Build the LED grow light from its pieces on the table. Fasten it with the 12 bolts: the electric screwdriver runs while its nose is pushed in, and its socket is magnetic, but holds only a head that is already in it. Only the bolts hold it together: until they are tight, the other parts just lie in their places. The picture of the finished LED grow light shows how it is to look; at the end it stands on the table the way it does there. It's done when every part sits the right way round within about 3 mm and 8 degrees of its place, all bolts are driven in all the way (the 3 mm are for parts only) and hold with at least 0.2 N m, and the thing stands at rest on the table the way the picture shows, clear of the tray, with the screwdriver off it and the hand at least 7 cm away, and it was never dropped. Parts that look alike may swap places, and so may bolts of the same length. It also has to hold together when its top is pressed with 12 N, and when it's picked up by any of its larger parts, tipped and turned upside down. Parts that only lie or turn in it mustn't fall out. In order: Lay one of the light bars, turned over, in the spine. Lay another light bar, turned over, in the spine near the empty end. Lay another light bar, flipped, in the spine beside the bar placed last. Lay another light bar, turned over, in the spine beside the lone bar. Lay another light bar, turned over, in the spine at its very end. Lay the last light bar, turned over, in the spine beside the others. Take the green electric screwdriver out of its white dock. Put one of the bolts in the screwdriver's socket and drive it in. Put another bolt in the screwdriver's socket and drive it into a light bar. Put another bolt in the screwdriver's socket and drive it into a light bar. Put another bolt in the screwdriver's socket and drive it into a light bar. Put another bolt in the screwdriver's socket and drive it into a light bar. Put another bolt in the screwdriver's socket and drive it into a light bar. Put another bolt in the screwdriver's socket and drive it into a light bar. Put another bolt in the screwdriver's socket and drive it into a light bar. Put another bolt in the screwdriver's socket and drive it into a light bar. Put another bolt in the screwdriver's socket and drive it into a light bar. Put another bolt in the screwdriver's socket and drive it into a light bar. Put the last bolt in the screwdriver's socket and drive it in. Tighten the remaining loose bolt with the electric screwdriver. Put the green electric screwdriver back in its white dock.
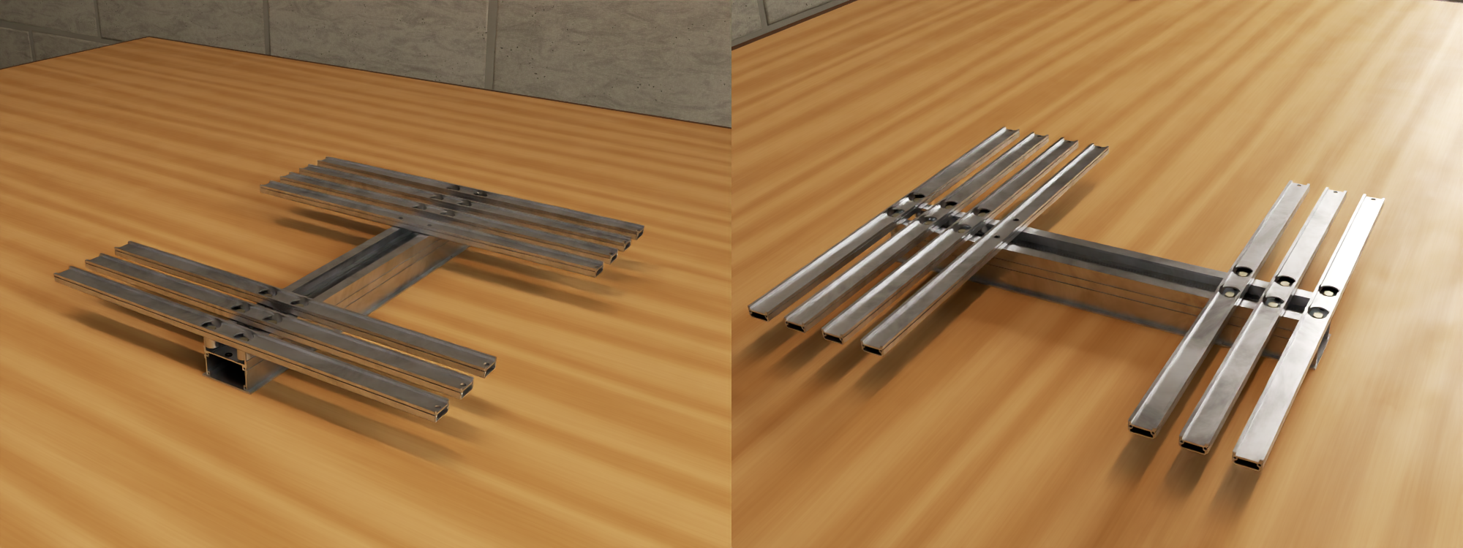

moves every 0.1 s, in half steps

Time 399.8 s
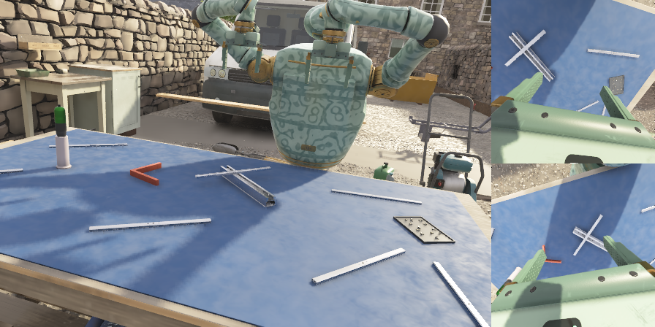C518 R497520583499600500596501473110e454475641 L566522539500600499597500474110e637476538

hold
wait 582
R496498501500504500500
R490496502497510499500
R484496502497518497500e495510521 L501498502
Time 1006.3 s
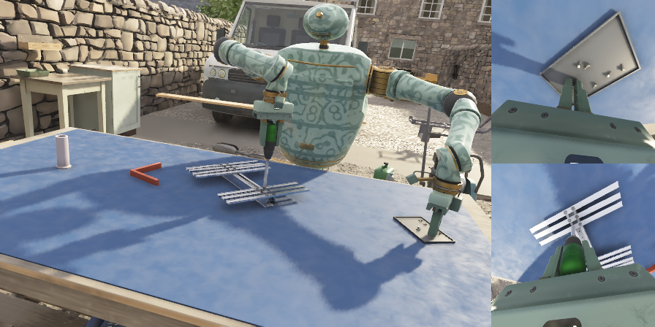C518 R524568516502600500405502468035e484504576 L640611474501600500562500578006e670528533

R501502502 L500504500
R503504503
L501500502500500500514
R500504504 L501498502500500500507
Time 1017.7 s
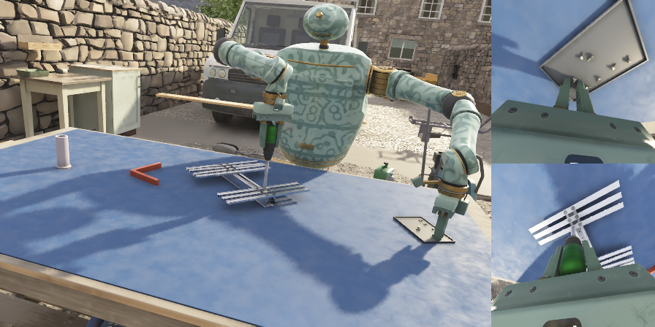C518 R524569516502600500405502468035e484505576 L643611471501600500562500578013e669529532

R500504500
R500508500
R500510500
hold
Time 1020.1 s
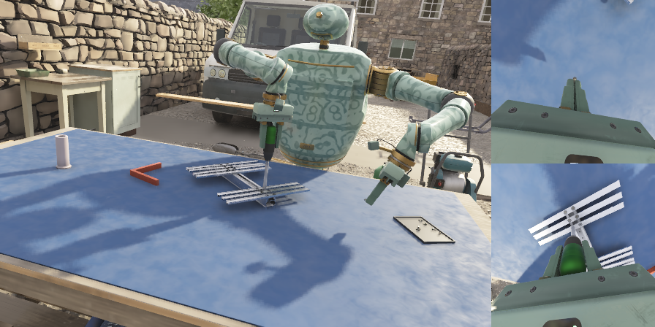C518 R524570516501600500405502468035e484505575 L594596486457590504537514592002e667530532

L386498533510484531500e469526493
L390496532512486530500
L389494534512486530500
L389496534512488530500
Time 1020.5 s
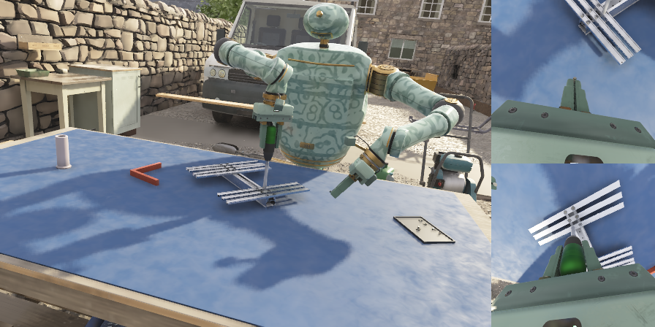C518 R524570516501600500405501468035e484505575 L570595493439579505524512596002e660536530

R500500500 L388496533513488529500
L388498533514488531500
L389496534514488531500
L398498531515488527500
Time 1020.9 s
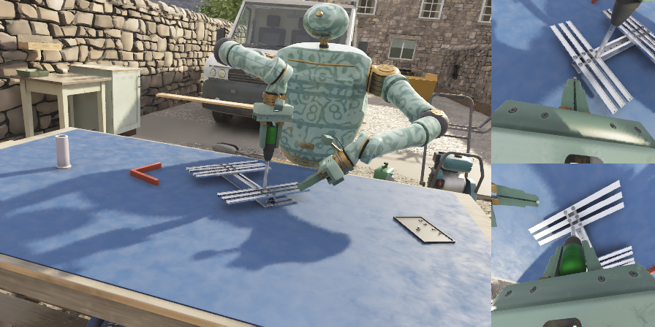C518 R524570516502600500405502468035e484505575 L546594500423563507514506599002e650545530

L406504528514490525500
L429514521510492520500
L458524512505496513500
L481530507502498506500
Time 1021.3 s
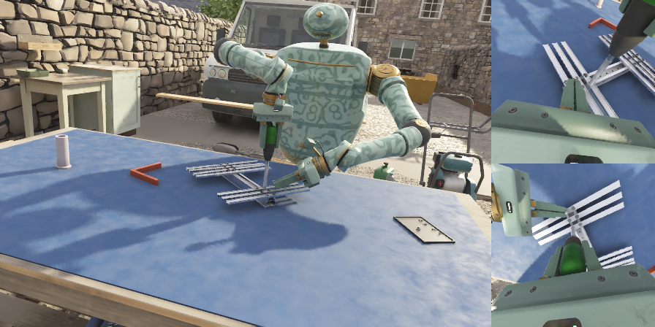C518 R524570516502600500405502468035e484505575 L531597504415552508508499600002e640554532

L494532502
L498522501
L501512502
L500506500
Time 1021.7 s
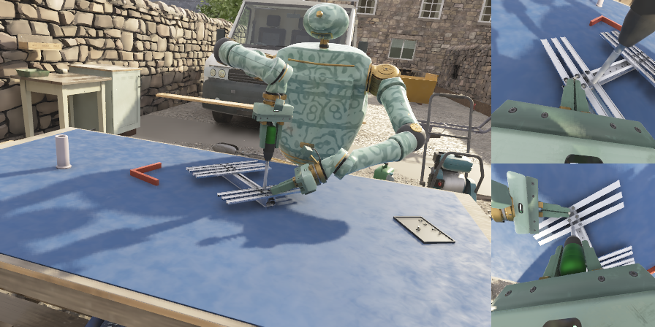C518 R524570516502600500405502468035e484505575 L530601505414551507508499600002e638557534

hold
hold
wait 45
R500500500
R500496500
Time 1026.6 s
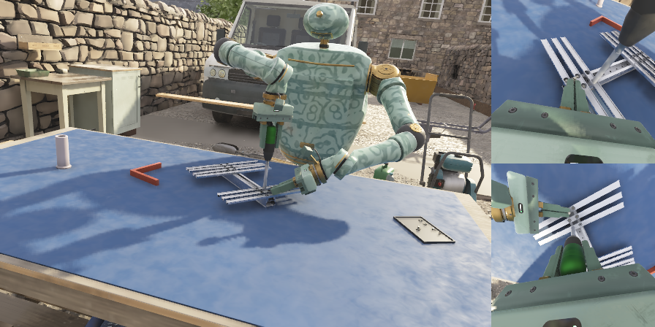C518 R524570516501600500405501468035e484505576 L530601505414551507508499600002e638557534

R500492500
R500488500
R500484500
R500482500
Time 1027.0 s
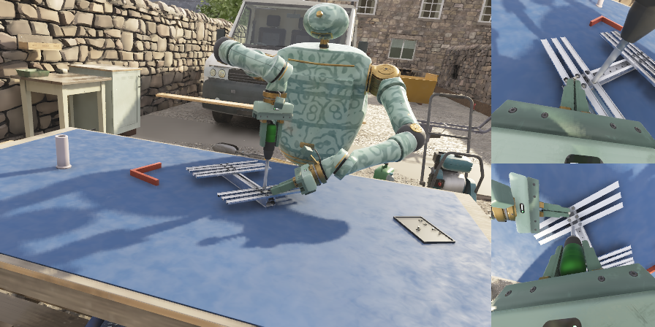C518 R524568516502600500405502468035e484504576 L530601505414551507508499600002e638557534

R500480500
R500466500
R499452498499500498500
R491450493494500490500 L500500500
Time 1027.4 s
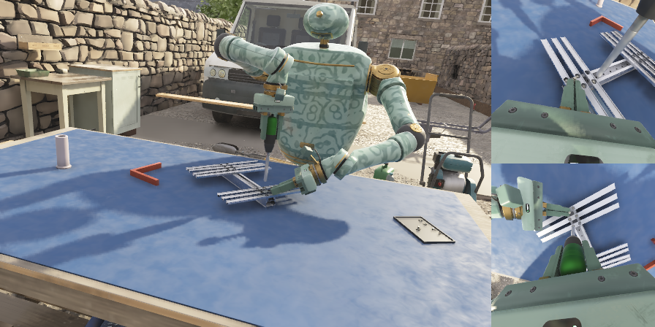C518 R524562516502600500405502468035e484500576 L530601505414551507508499600002e638557534

R483460485488502479500 L500496500
R474482478484502470500 L500490500
R474498476483502468500 L500484500
R480512482486502475500 L503486501
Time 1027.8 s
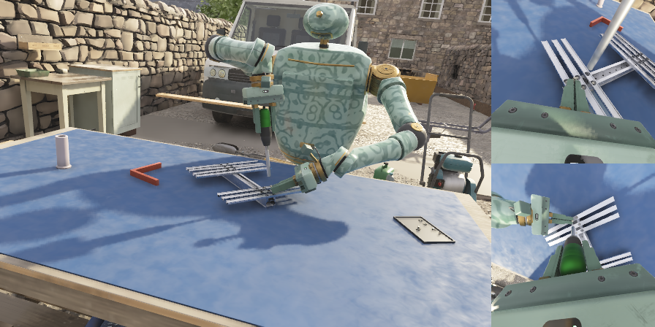C518 R520557512519598491406515468035e475504581 L530600504414551507508499600002e639556533

R492516490490502487500 L501490502
R501514497495500493500 L501494502
R502506499
R501502502
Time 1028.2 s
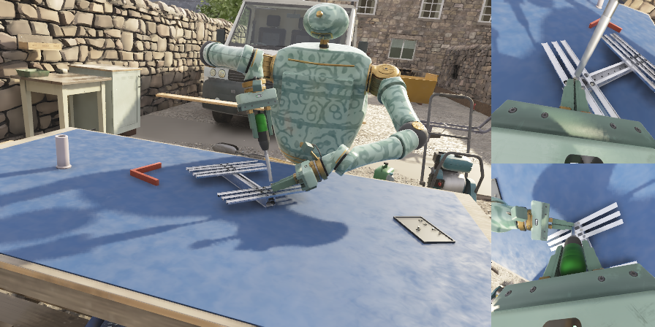C518 R518561510528595485408522468035e472508583 L530599504414551507508499600002e639555533

L501498502
R501498502
hold
hold
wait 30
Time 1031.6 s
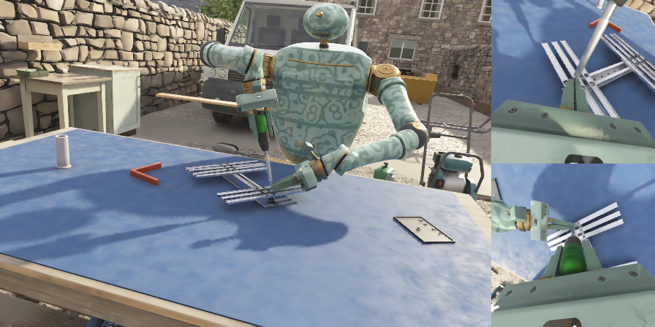C518 R518561510528595485408522468035e472508583 L530598504414551507508499600002e639555533

R501496502498498501500
R501498502496488501500
R501498504493478505500
R501498504491474505500
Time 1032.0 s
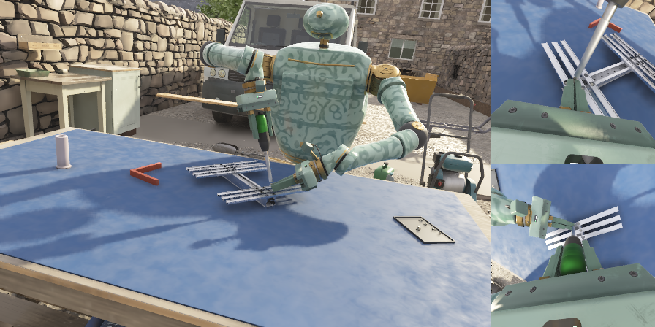C518 R518561510528595485411520460035e471508583 L530598504414551507508499600002e639555533

R503498503491474505500
R503498503493474505500
R503498503493478505500
R501500502
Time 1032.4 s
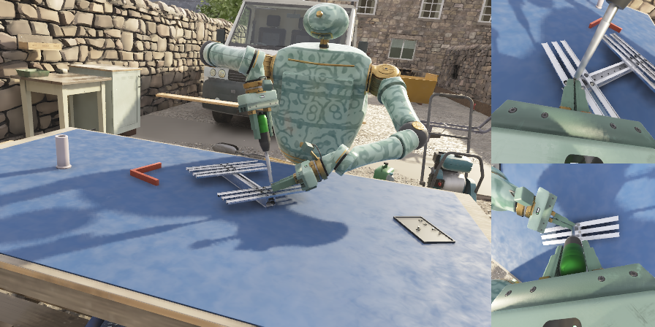C518 R519561510527595485419514443035e471508583 L530598504414551507508499600002e639555533

R501502502
R501502502
R503502501
R502498499
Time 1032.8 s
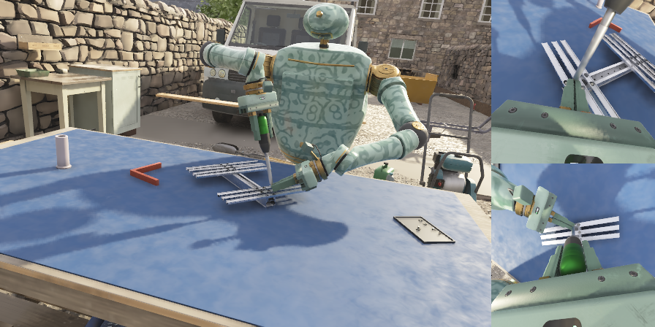C518 R519562510527595484420513442035e471509583 L530599504415551507508499600002e639555533

hold
R500498500
R499498498500498500500
R499498492506498500500
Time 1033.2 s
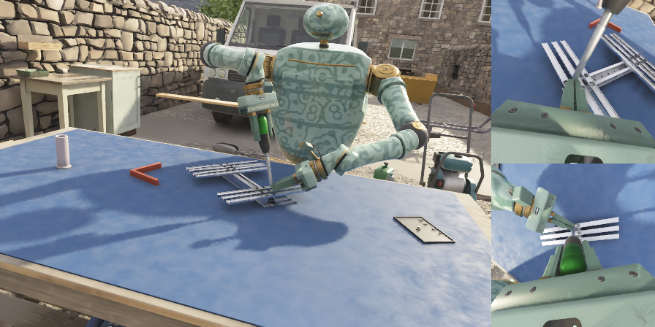C518 R519562509527595485420514441035e472509583 L530598505414551507508499600002e639555533

R499498487511498500500
R501496487511496500500
R501496487508496499500
R499498487510498498500
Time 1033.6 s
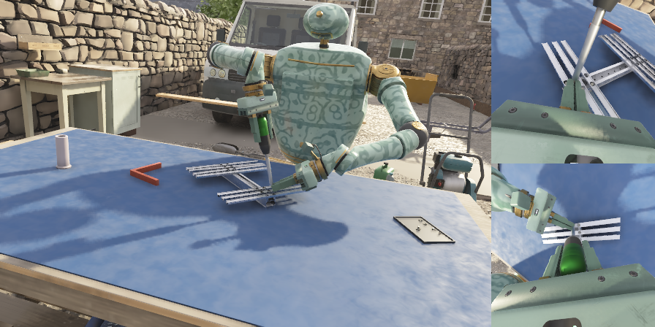C518 R518562506528596495422519441035e478508578 L530598504414551507508499600002e639555533

R500500489510498498500
hold
hold
hold
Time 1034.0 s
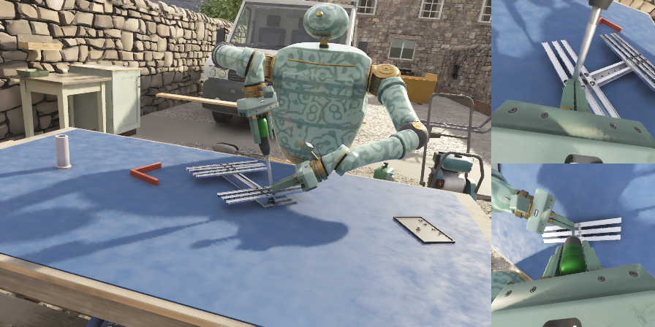C518 R518563505528596498422522441035e483509576 L530599504415551507508499600002e639555533

hold
R500498500
hold
hold
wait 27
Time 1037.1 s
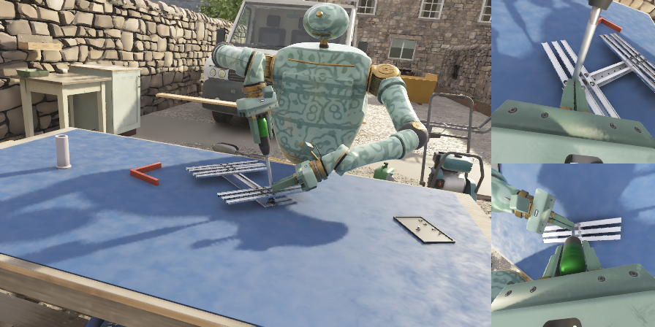C518 R518563505528596498422522441035e483509576 L530599504415551507508499600002e639555533

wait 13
L501498502501500502515
L501498502501500502508
hold
R501496502
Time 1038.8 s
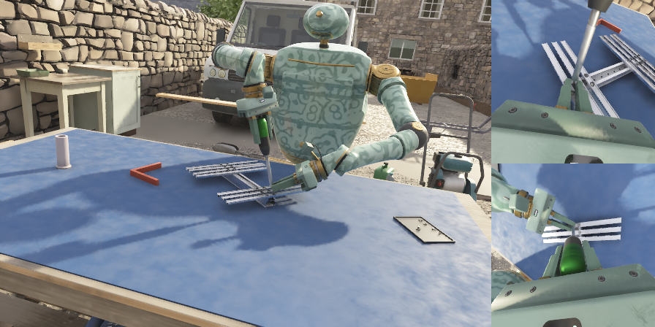C518 R518563505528596498422522441035e483509576 L530598504414551507508499600009e639556533

hold
hold
hold
R499494503 L504496500
R499490503 L511492500500500500505
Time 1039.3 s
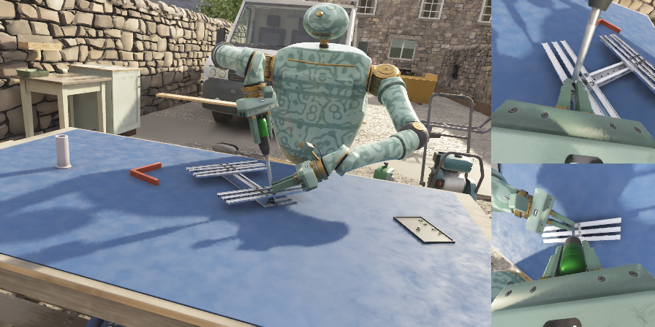C518 R518562505528596498422522441035e482509576 L531598504414551507508499600009e639556533

R496484501 L523486500
R495480504501500502500 L534482500503498497500
R496484512500500506500 L544486498514490492497
R498490522499500513500 L551494498525482488500
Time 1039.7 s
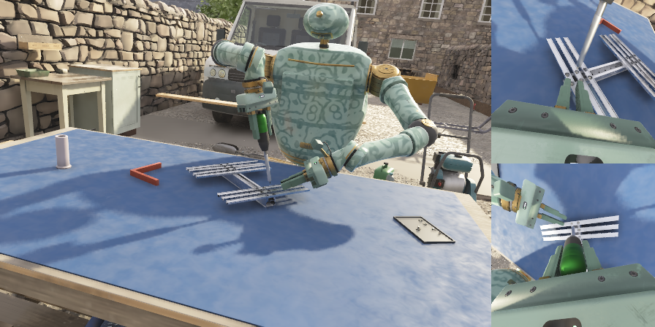C518 R517560506525597498422519441035e482506576 L538596504416554507502491600011e646553532

R496494534498500522500 L561500496540472482500
R496498540497500527500 L569502497551464476500
R498504533498500522500 L578504496554460473500
R499514524499502515500 L580504495552456473500e545452495
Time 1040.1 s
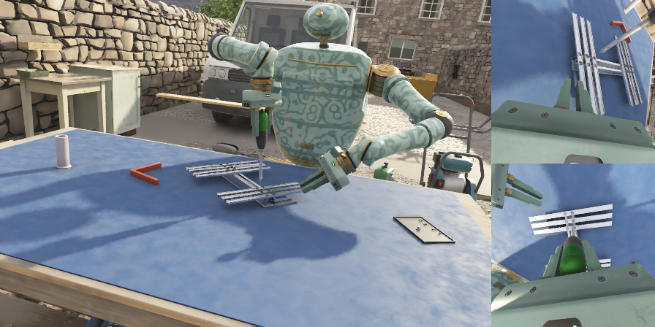C518 R517560513508600496419504441035e479501579 L553596503424565506472459587011e656545532

R499524513499502509500 L580504495551452472500
R500530506 L581504494551450472500
R501520504 L580502497547448473500
R501510502 L582502496545444472500
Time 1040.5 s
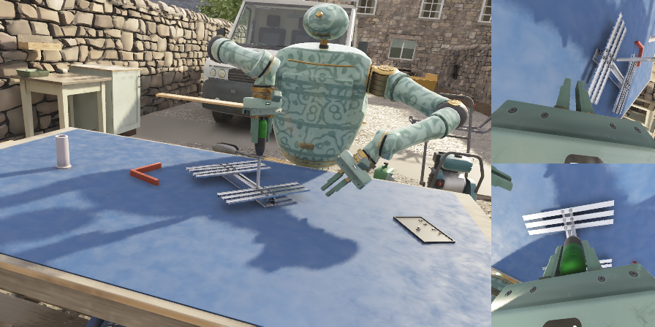C518 R517566514505600496419502442035e478503579 L570597501436577505435443549011e665536532

L581502494543444473500
L580504495541442473500
L581504494539440472500
L581502494535438474500
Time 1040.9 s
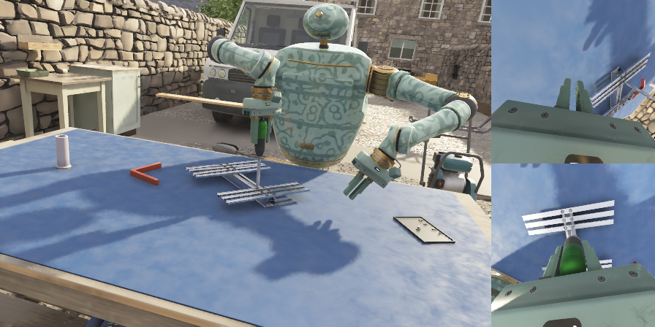C518 R517566514505600496419502442035e478504579 L587598499450587505413450499011e672530535

L584502495533436474500
L584502495530436473500
L581502494526434473500
L581502494524432474500
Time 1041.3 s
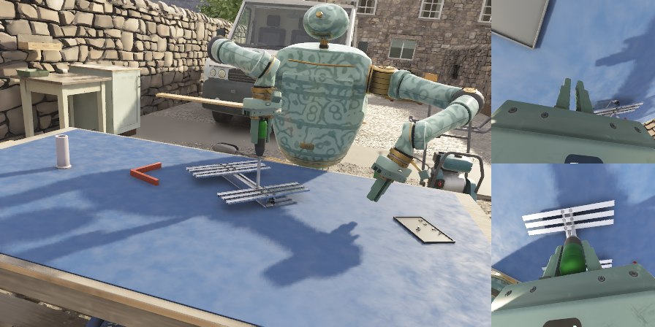C518 R517566514505600496419502442035e478504579 L605598498465594503420472448011e679526538

L581502494520432475500
L582502496518432476500
L584502495516430475500e518484514
L581502494512430476500
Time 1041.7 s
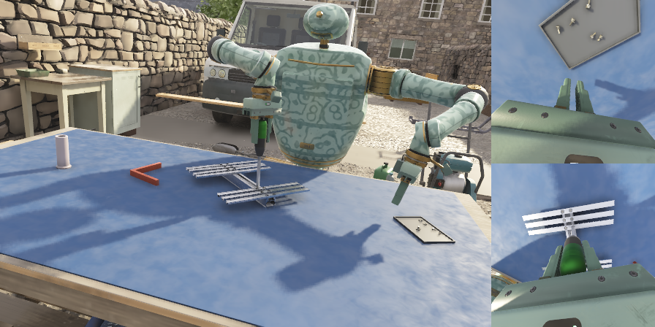C518 R517566514505600496419502442035e478504579 L623599496481598501454492412011e684524542

L581502492510430475500
L580504495506432476500
L565510496503442480500
L551520498501456485500
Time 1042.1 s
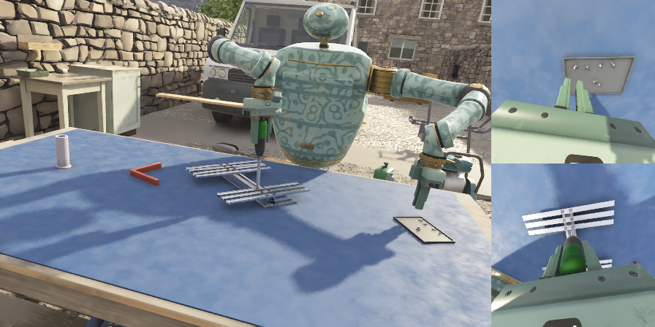C518 R517566514505600496419502441035e478504579 L637600495495600500494500400011e687523545

L530532499501474491500
R500498500 L513536499500490496500
L502528499499498498500
L500514500
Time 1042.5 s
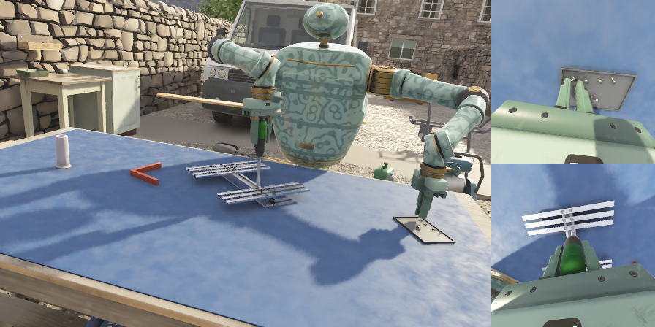C518 R517566514505600496419502441035e478504579 L641608495499600500507500400011e686525544

L501506502
hold
hold
hold
hold
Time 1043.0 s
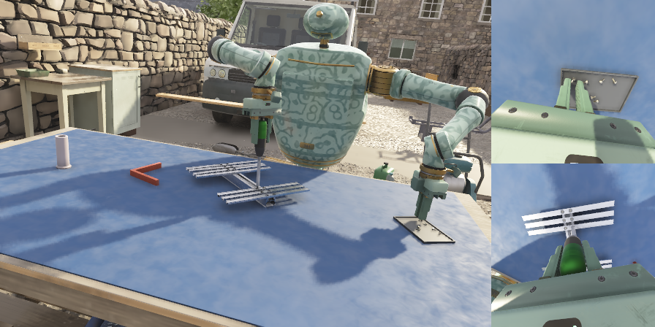C518 R517566514505600496419502441035e478504579 L641608495499600500506500400011e686525544

hold
hold
hold
hold
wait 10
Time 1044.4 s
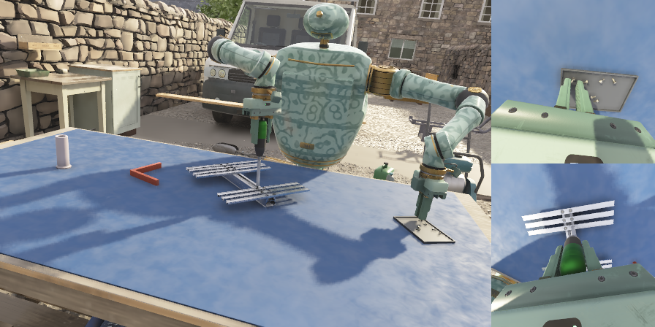C518 R517566514505600496419502442035e478504579 L641608495499600500506500400011e686525544

hold
hold
hold
hold
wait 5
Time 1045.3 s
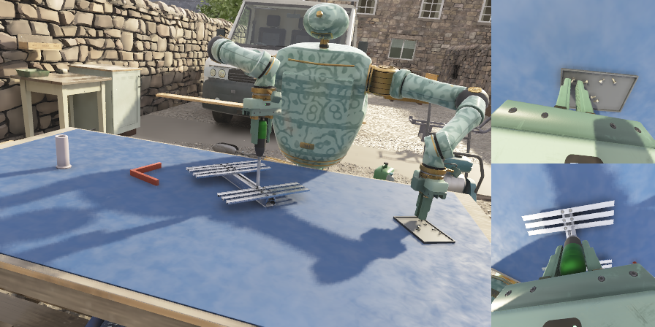C518 R517566514505600496419502441035e478504579 L641608495499600500506500400011e686525544

hold
hold
hold
hold
hold
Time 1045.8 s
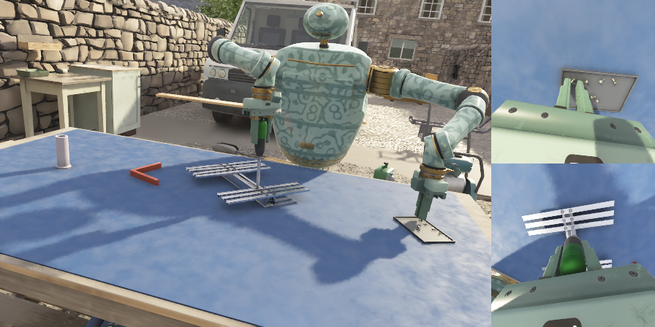C518 R517566514505600496419502441035e478504579 L641608495499600500506500400011e686525544

hold
hold
hold
R501500502
R503506501
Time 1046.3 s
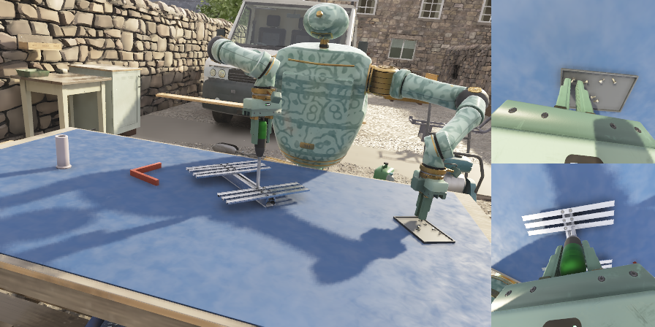C518 R517567514505600496419502442035e478504579 L641608495499600500506500400011e686525544

R503508501503500501500 L501502502
R502504499 L500508500
L500510500
R500498500 L498508501
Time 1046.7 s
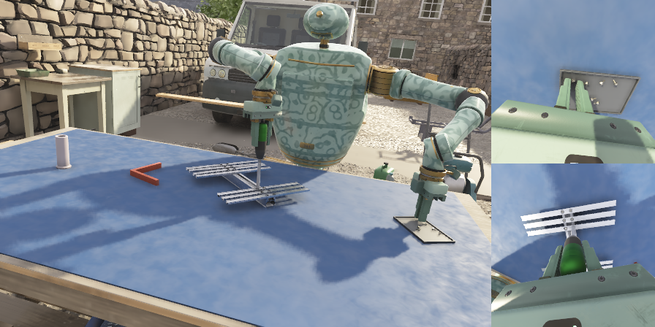C518 R517568514505600497419502442035e479505578 L641610494499600500507500400011e686526544

R501498502501500502500 L499506503
R503500501
hold
R502498499 L501500502500500500503
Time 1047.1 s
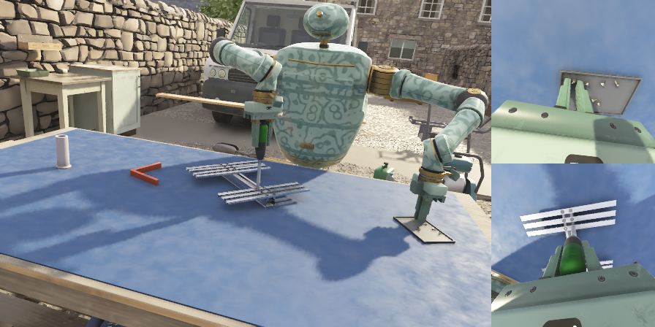C518 R517569514504600497419502442035e480505578 L641611495499600500506500400011e686526544

R502498499501500502500
R502500499 L500498500500500500493
R502498499 L500498500
R502498499502500499500 L500498500500500500494
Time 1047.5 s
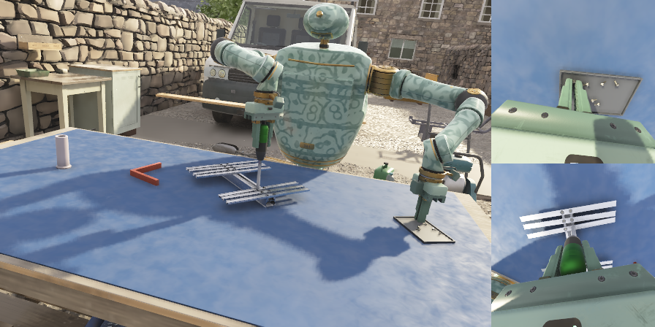C518 R518569513503600498419501442035e481505577 L641611495499600500507500400006e685527544

R503498501
R503498503501500502500
R501498504
R499498503502500499500
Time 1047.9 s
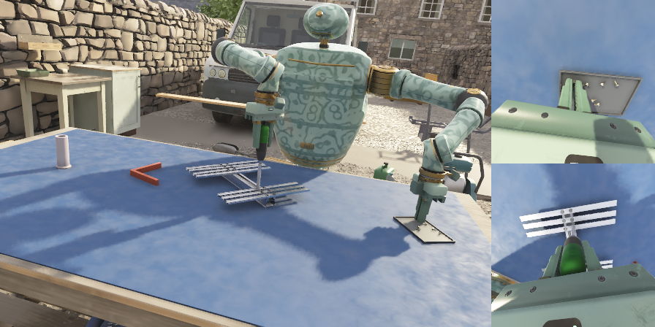C518 R518569513502600499419501442035e482505577 L641611494499600500506500400006e685527544

R497498499502500499500
R499498496
R501498497501500502500
R504498499
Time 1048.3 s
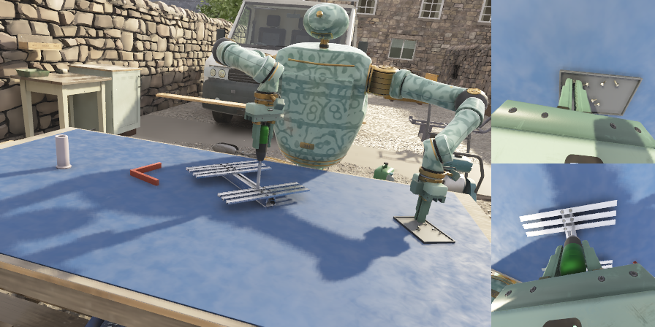C518 R518569513502600500419502442035e483505576 L641611494499600500506500400006e685527544

R504498500501500502500
hold
R501498502
hold
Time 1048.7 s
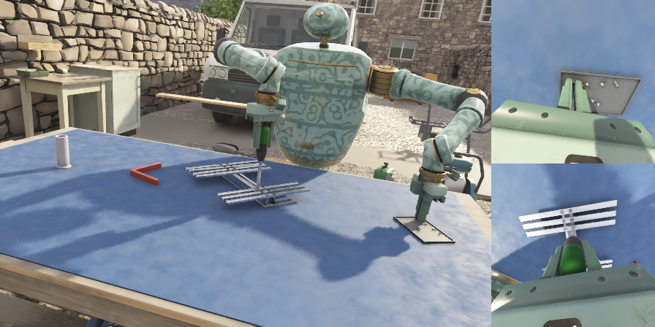C518 R518569513501600501419501442035e484505576 L641611494499600500506500400006e685527544

hold
hold
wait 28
R500500500 L501496502
R500504500 L501494502
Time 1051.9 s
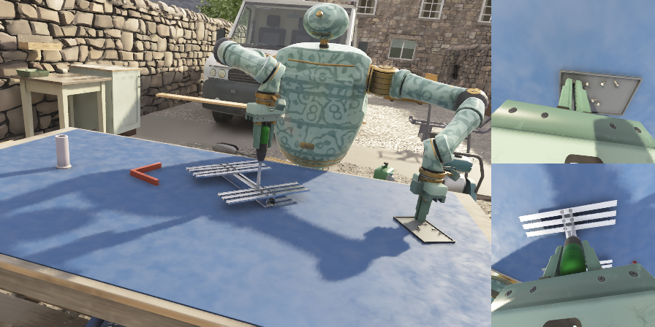C518 R518569513501600501419502442035e484505576 L641611495499600500506500400006e685526544

R501506502 L498488501
R501510502 L498486501
L492488497
L486494492
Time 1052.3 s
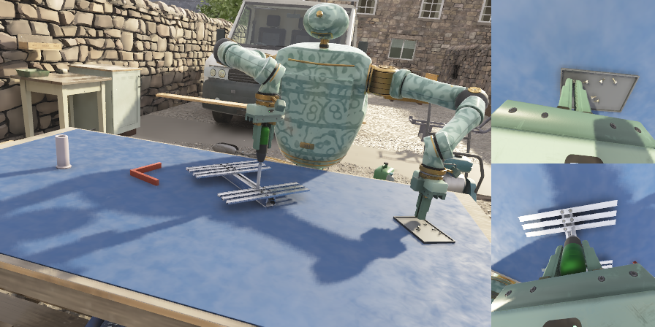C518 R518570513501600500419501442035e484505576 L640608494499600500507500400006e686526544

R500506500 L481500490
L484504491
L492508495
L496510500
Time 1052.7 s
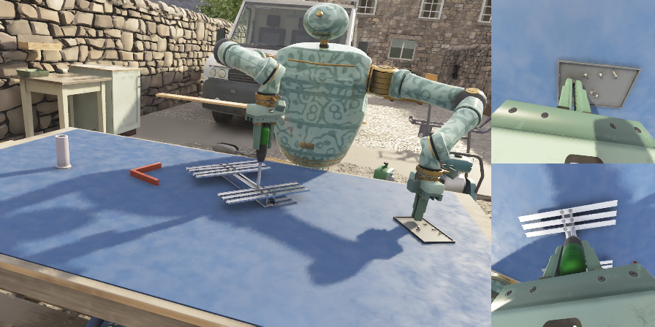C518 R518570513501600501419502442035e484505575 L637609493499600500506500400006e683527542

L498510501e497498497
R500506500 L500506500
hold
R501506502 L500500500500500500514
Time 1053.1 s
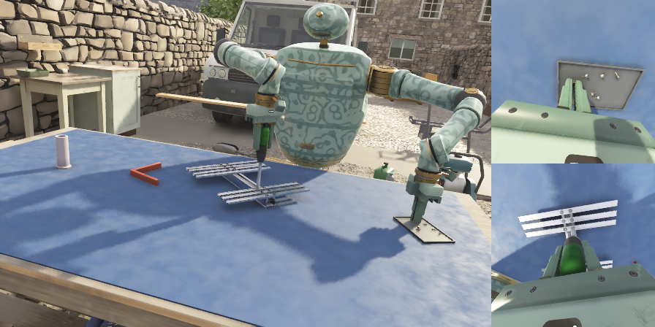C518 R518570513501600501419502442035e484505575 L637611493499600500506500400006e682526541

L500500500500500500507
hold
R500506500
hold
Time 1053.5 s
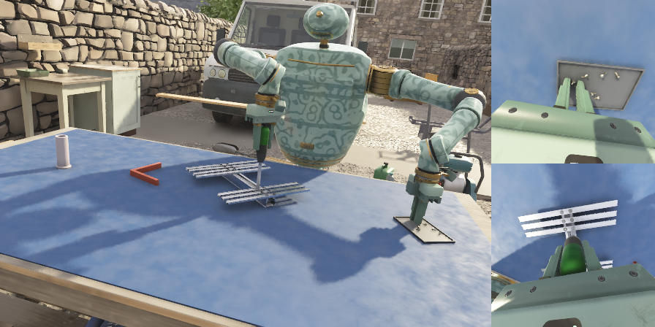C518 R518570513501600501419501442035e484506575 L637611493499600500506500400013e682526541

hold
hold
L500498500500504500500
L498498501500512500500
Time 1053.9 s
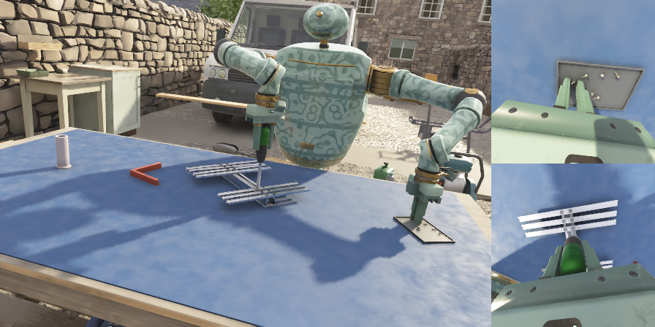C518 R518571513501600501419501442035e484506575 L637611493499600500505500400013e682526541

R501506502 L494498502500524500500
L493500503500534500500
R500506500 L494502502500530500500
R500506500 L496502501500520500500
